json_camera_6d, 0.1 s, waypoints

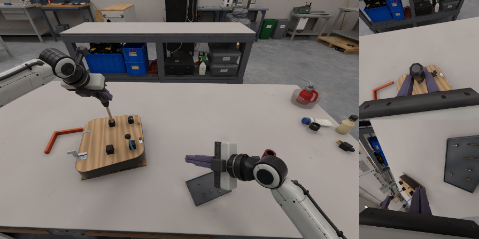R 37 140 563, -68 7 73, -4 99 -13, 2. L -315 -95 671, 2 20 98, 100 3 -2, 31. Base. Camera 593, 0 -76 -65
{"right": {"position": [0.037, 0.140, 0.563], "rotation": [0.735, 0.117, 0.667, -0.040, 0.991, -0.130], "gripper": 0.002}, "left": {"position": [-0.315, -0.095, 0.671], "rotation": [0.030, -0.979, 0.203, 0.999, 0.026, -0.023], "gripper": 0.031}, "base": [0.000, 0.000, 0.000]}

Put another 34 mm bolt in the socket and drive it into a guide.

{"right": {"position": [0.033, 0.133, 0.561], "rotation": [0.681, 0.254, 0.687, -0.182, 0.967, -0.177], "gripper": 0.000}, "left": {"position": [-0.314, -0.090, 0.674], "rotation": [0.025, -0.978, 0.208, 1.000, 0.021, -0.022], "gripper": 0.021}, "base": [0.000, 0.000, 0.000]}
